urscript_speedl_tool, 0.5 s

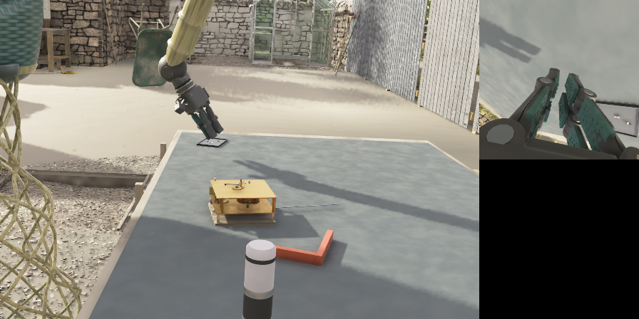R -68 346 1634, 55 83 8, -56 30 78, 12. Camera 428, 1 26 97, 100 -5 0

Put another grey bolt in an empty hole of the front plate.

speedl(in_tool([-0.108, 0.184, 0.037, -0.07, -0.34, 0.57]), a=5)
rq_move(227)
